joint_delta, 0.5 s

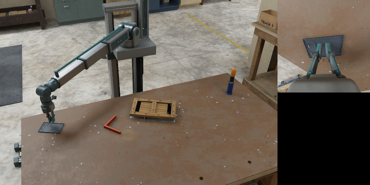R joints 51 84 233 233 1 -85 -23, 626 -713 49, 1 2 -100, 47 88 2, 11. Torso joints 640. Base. Camera 2134 -567 1209, -79 25 -56, 31 95 -2

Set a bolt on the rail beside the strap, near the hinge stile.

R503490503503486519491499 B500500500
